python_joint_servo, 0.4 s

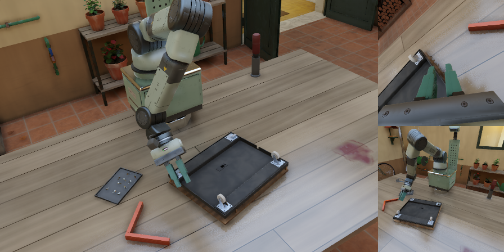R joints -4 60 -32 132 -32 -66 -127, 455 -163 95, 74 3 -68, -28 -90 -34, 21. Camera 1191 -469 869, -73 35 -58, 48 87 -9
arm.servo_j([-0.070, 1.046, -0.556, 2.306, -0.559, -1.146, -2.208])
arm.gripper.move(0.021)

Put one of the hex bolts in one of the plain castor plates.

arm.servo_j([0.061, 0.919, -0.508, 2.375, -0.621, -0.919, -1.853])
arm.gripper.move(0.018)
